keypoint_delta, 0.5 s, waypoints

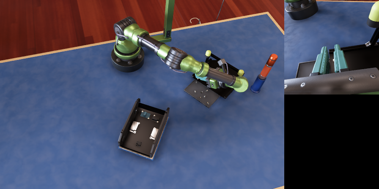R 277 1039 844, -65 44 61, 68 0 73, 16. Camera 1086, 0 82 57, 100 0 0

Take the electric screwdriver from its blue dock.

R500494500488501487512501513
